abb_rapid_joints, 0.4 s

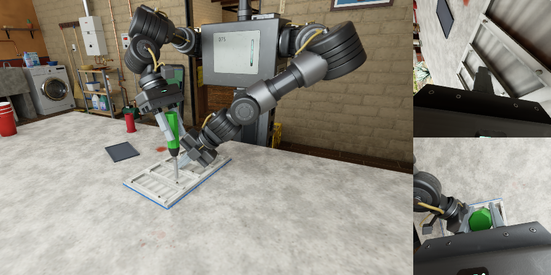R joints 103 -9 -115 48 -49 37 77, 650 98 178, 3 45 -89, 100 -6 0, 31. L joints 89 26 -123 95 -12 -1 -4, 580 35 31, 23 -67 -70, -23 66 -71, 0. Torso joints 654. Base. Camera 1031 457 388, -75 -52 -40, -56 83 -3
T_ROB_R: MoveAbsJ [103.2,-8.8,-114.5,48.3,-49.2,37.4,76.5], vmax, fine, tool0;
T_ROB_R: g_MoveTo 30.8;
T_ROB_L: MoveAbsJ [89.4,25.6,-122.6,95.1,-12.1,-0.6,-4.0], vmax, fine, tool0;
T_ROB_L: g_MoveTo 0.0;
Set_torso [654.0];
Set_base [0.0,0.0,0.0];

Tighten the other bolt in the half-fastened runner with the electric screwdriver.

T_ROB_R: MoveAbsJ [102.0,-9.3,-115.2,47.0,-48.6,37.5,75.9], vmax, fine, tool0;
T_ROB_R: g_MoveTo 0.0;
T_ROB_L: MoveAbsJ [89.0,25.1,-122.8,94.5,-12.2,-0.5,-4.0], vmax, fine, tool0;
T_ROB_L: g_MoveTo 0.1;
